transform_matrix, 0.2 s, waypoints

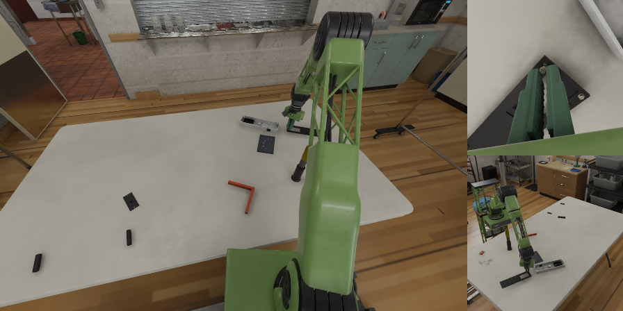R 908 -127 22, -13 6 -99, 69 72 -5, 6. Base. Head 2 48. Camera 19 197 747, 67 2 -74, 3 -100 0
matrix: -0.711 0.691 -0.132 0.908 0.691 0.721 0.055 -0.127 0.133 -0.052 -0.990 0.022; gripper: 0.006
base: 0.000 0.000 0.000
head: 0.034 0.836

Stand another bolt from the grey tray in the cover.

matrix: -0.711 0.691 -0.132 0.908 0.691 0.721 0.055 -0.126 0.133 -0.052 -0.990 0.022; gripper: 0.005
